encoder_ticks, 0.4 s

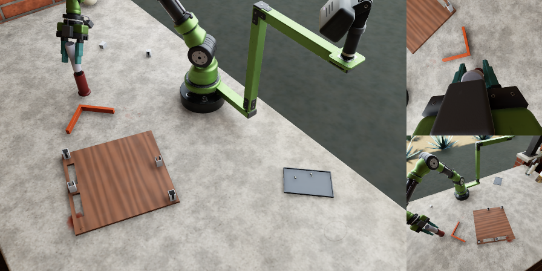R joints 51 30 -6 91 17 85 -139, 353 -297 164, 45 38 -81, 65 -76 0, 39. Camera 659 857 970, -41 -54 -74, -79 61 0
2634,2384,1977,3080,2240,3012,464,39

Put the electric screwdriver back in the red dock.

2634,2388,1978,3083,2244,3005,464,0
